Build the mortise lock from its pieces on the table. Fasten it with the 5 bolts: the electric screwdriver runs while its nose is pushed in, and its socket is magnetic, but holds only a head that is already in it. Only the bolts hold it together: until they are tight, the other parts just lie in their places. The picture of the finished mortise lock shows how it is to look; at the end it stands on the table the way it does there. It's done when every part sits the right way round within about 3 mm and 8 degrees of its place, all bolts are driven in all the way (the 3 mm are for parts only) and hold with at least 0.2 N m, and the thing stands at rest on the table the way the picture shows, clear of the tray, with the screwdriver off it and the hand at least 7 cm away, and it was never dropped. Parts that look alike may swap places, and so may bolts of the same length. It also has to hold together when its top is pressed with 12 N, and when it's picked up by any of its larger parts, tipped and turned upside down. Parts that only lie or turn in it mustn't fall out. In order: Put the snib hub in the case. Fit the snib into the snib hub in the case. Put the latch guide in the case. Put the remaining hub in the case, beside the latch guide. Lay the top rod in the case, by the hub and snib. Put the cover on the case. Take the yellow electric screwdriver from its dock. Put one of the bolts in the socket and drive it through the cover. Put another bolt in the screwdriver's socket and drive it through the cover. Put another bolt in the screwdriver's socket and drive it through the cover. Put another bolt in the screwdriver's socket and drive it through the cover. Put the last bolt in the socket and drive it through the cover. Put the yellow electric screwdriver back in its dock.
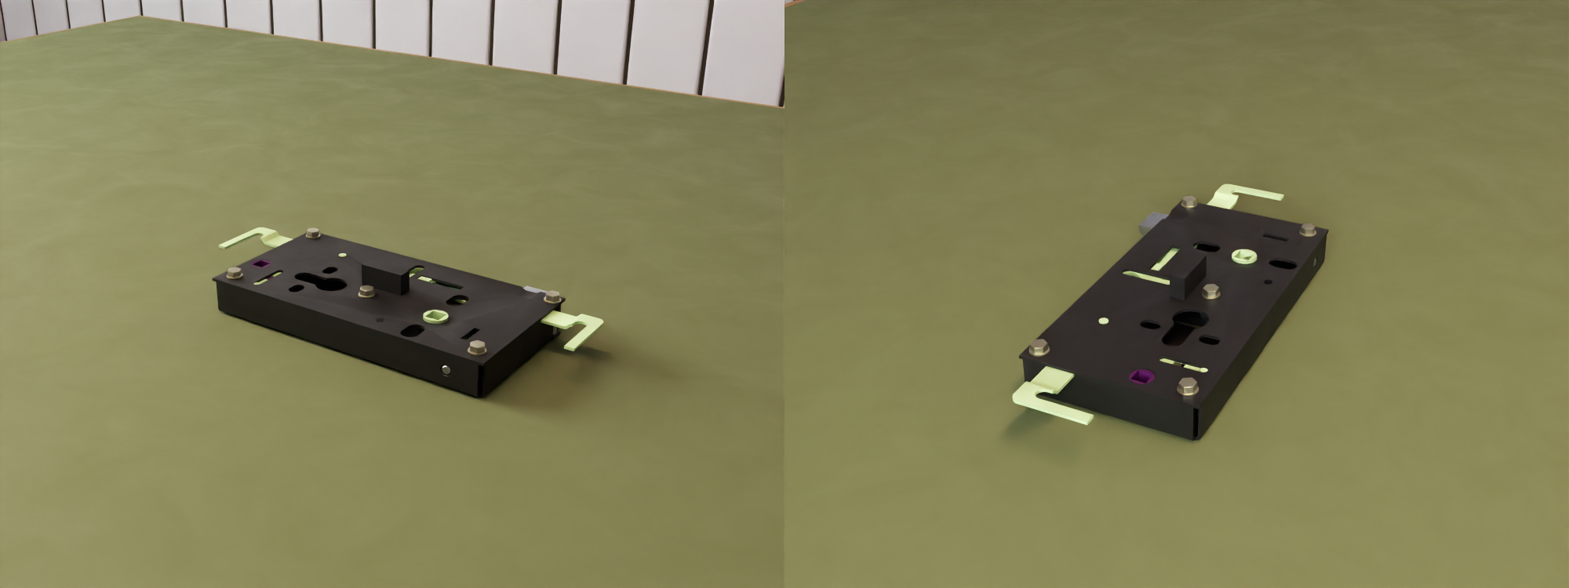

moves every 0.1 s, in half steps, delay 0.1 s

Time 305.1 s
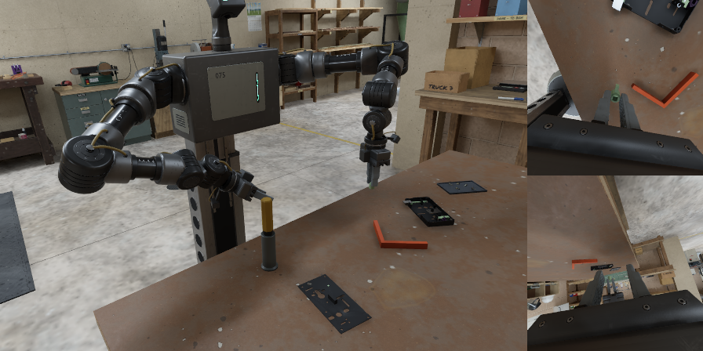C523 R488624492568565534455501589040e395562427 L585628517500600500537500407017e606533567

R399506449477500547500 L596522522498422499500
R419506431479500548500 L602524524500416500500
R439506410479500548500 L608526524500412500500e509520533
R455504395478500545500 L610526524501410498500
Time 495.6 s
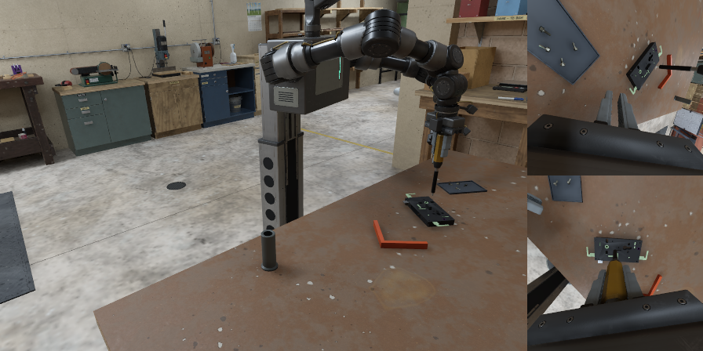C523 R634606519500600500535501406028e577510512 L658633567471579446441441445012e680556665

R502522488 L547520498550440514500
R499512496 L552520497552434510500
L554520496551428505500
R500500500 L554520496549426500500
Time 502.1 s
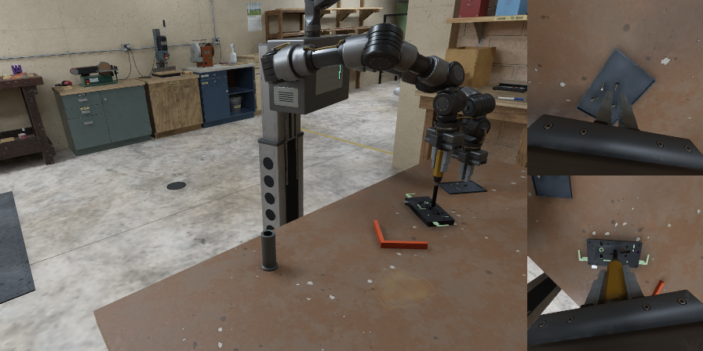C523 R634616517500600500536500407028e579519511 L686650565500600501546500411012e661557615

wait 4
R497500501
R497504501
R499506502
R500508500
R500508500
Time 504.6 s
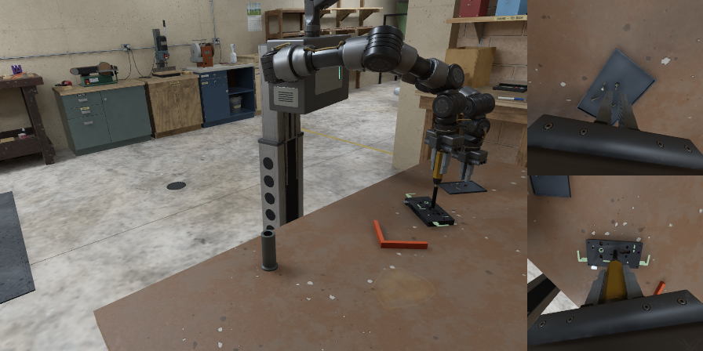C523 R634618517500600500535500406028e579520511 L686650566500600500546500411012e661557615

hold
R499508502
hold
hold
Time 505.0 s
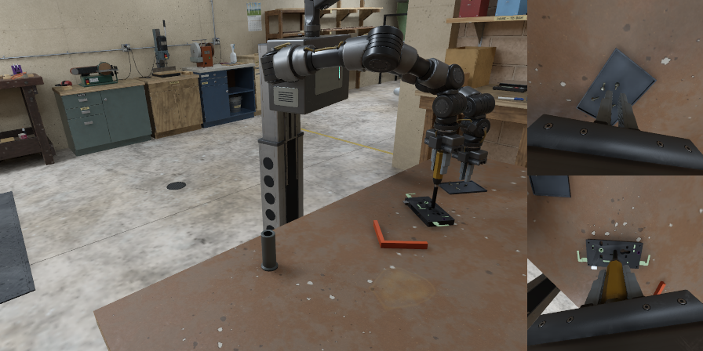C523 R634618517500600500535500406028e579521511 L686650566500600500546500411012e661557615

R500508500
hold
hold
hold
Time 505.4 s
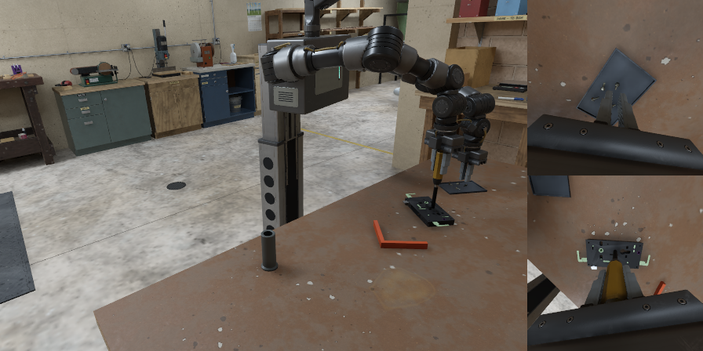C523 R634618517500600500535500406028e579521511 L686650566500600500546500411012e661557615

R500508500
hold
hold
R499508502
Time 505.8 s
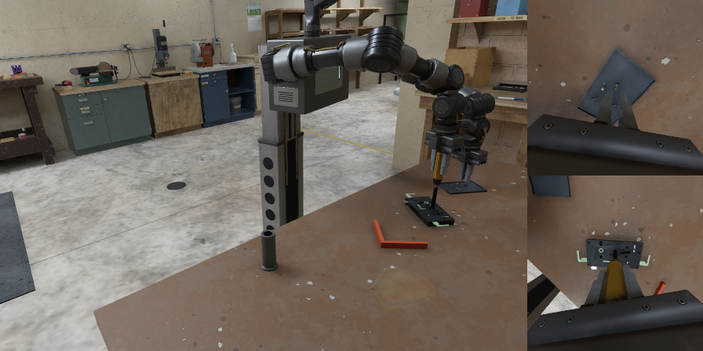C523 R634618517500600500535500407028e579521512 L686650566500600500546500411012e661557615

hold
hold
R500508500
hold
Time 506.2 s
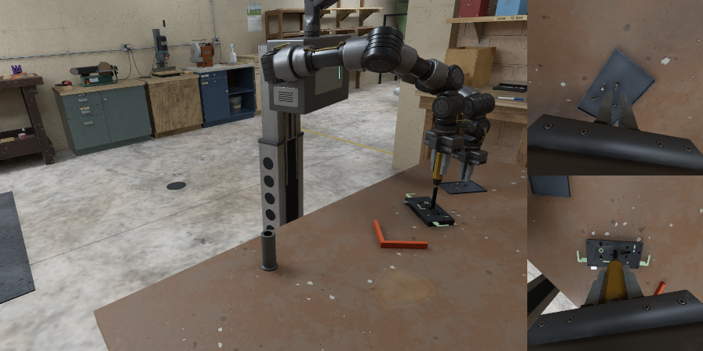C523 R634619517500600500535500406028e579521511 L686650566500600500546500411012e661557615

hold
hold
R500510500
hold
hold
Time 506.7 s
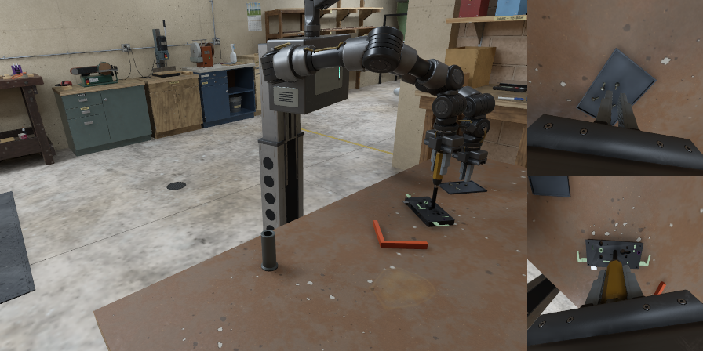C523 R634619517500600500536500407028e579521511 L686650566500600500546500411012e661557615

hold
hold
hold
Re482644466
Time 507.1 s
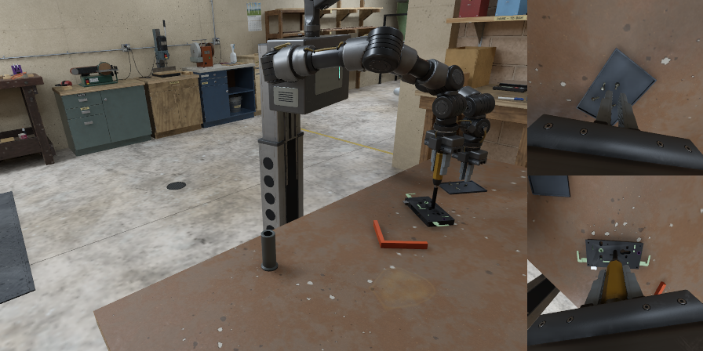C523 R634619517500600500536500407028e579521511 L686650566500600500546500411012e661557615

Le504496501
R495506496
R491504488
R493498495
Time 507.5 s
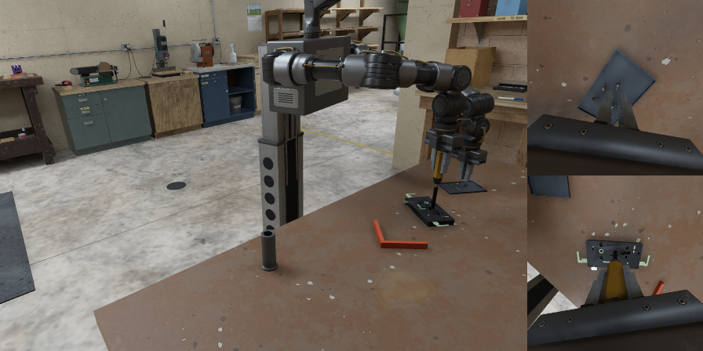C523 R635619517500600499536500407028e577538507 L686650566500600501546500411012e662556615

R496490501500496500500e498488499
R497492501499494502500 Le499498502
R498492499e505482504
R497496501499498502500 Le505506504
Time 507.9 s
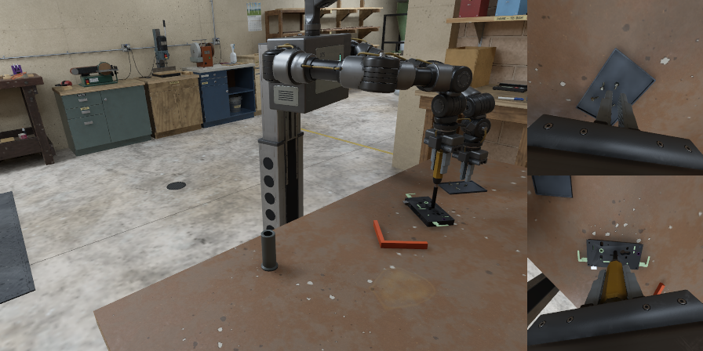C523 R634618517501600501538500408028e576536507 L686649565500600500546500411012e661555615

hold
hold
hold
hold
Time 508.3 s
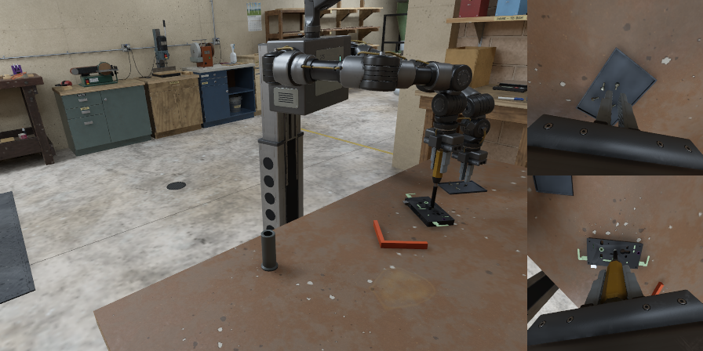C523 R634617517500600500539500408028e577536507 L686650565500600501546500411012e662556615

R500498500
hold
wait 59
L499500502500502500500
L499504502500506500500
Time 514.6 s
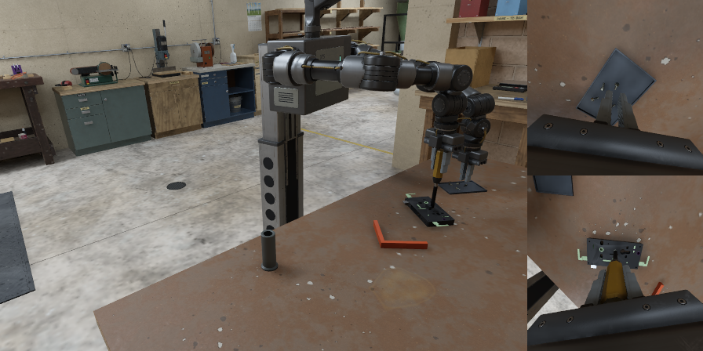C523 R634617517500600500539500408028e577536507 L686650565500600501546500411012e662556615

L501512503500510500500
L501522503500514500500
L501526503500514500500
L499522502500510500500
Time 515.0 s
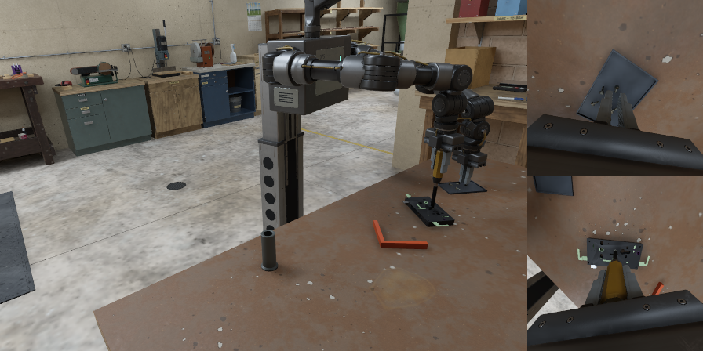C523 R634617517500600500539500408028e577536507 L686654566500600501538501408012e660558614

L500516500
L500512500
L500510500
hold
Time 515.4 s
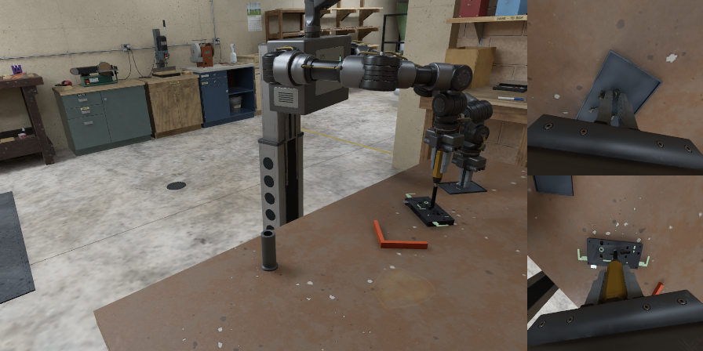C523 R634617517500600500539500408028e577536507 L686657566500600501537501407012e659560613

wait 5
L500502500500500500488
hold
hold
hold
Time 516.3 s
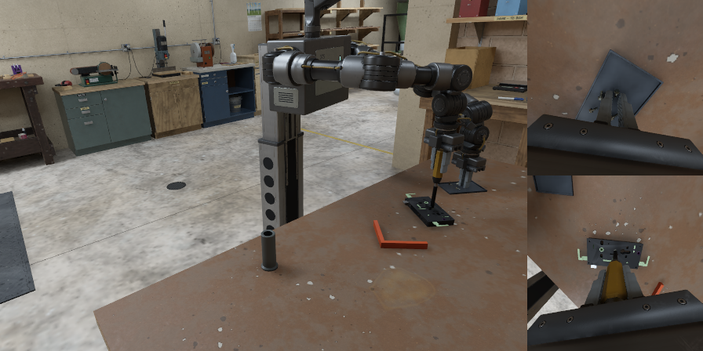C523 R634617517500600500539500408028e577536507 L686657566500600500537500407003e659560613

hold
hold
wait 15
L499500502
L499496502
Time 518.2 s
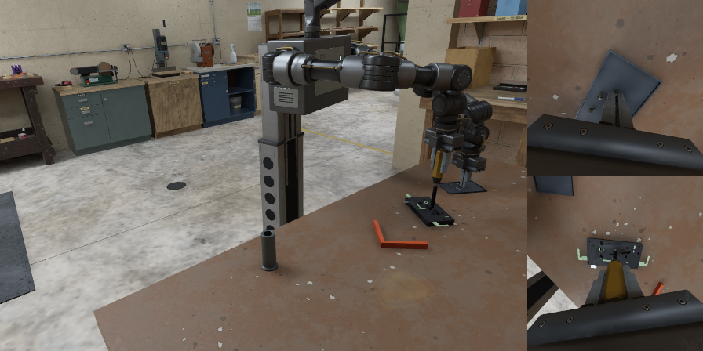C523 R634617517500600500539500408028e577536507 L686657566500600500537500407003e659560613

L497488501
L497468501497502501500
L495454502495508502500
L484450503490520505500
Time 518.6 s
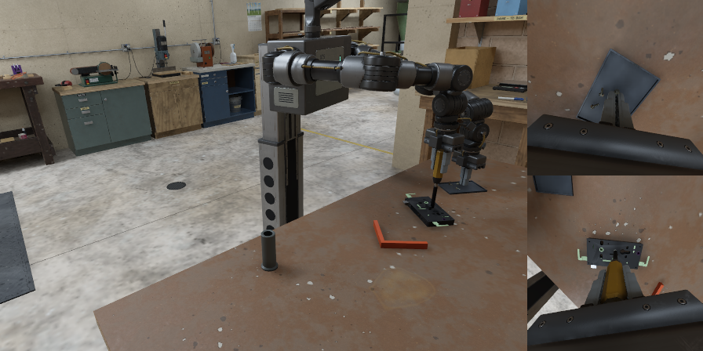C523 R634617517500600500539500408028e577536507 L686651566500600499535499406003e663557617

L469456504483534507500
L459466502474548508500
L452474504467558509500
L443478505461568507500
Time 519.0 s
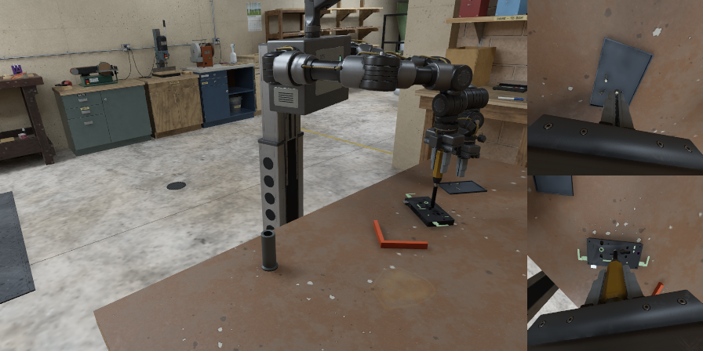C523 R634617517500600500539500408028e577536507 L680645566494599487510488401003e671553628

L439476506456574504500
L437474505452574498500
L437474505449572495500
L437474505446570491500
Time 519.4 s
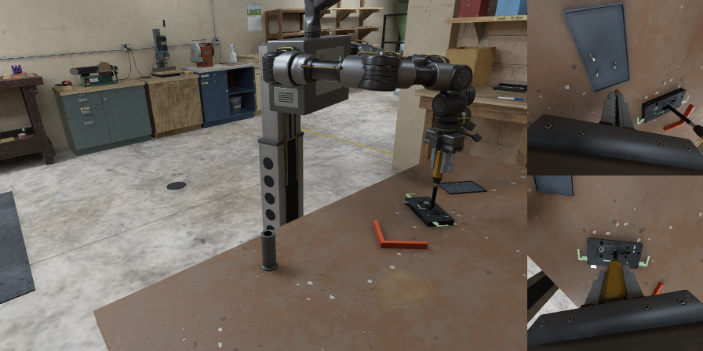C523 R634617517500600500539500408028e577536507 L666639567480590461458456420003e679553651

L436472507443568486500e510514584
L437470505439564480500
Re500490500 L434472506438562478500
R499494502 L436472507435558473500e495530568
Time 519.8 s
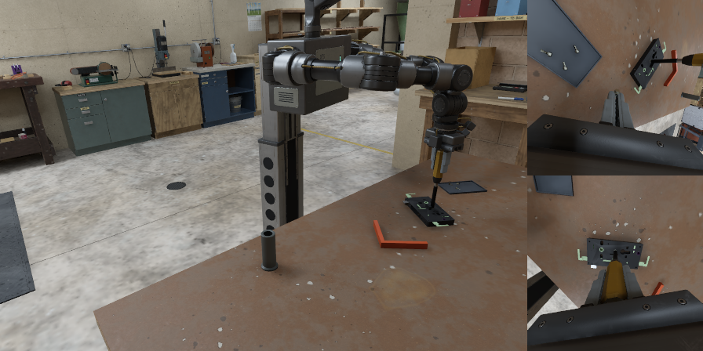C523 R634617517500600500539500408028e577535507 L654633568468573440425442468003e680557667

R498484506 L435472509434554470500
R497468514e500466500 L438470508431548467500
R492458527e499454502 L439472510432542465500
R492448542e498438506 L439470510429536460500
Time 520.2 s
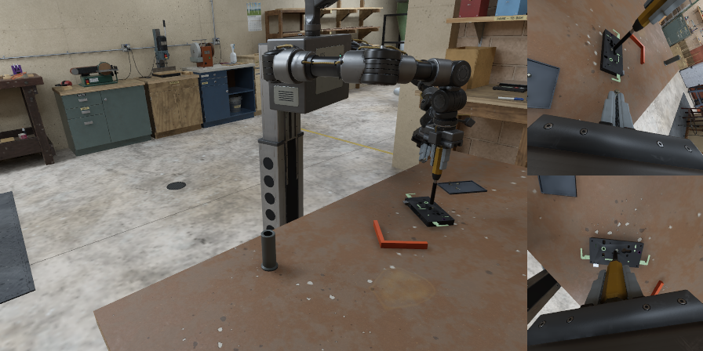C523 R634612519500600500539500408028e577529507 L641627570458550424411459521003e678562678

R485448560e500434513 L440474508433532461500
R483438577500502500500e502420520 L448476503444524467500
R482434587e504410531 L455486490457516476500
R479434590502502501500e506412538 L459500473473508486500
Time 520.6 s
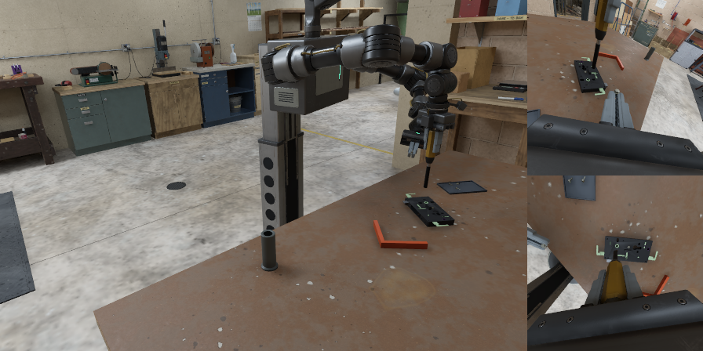C523 R631601534501600500538500407028e577514511 L631623570454529416412494547003e675571682

R479438588502502501500e504418544 L462510459486504493500
R483440583 L470510453
R483448577502502501500e506452538 L476512460499500497500
R485452573 L485506476
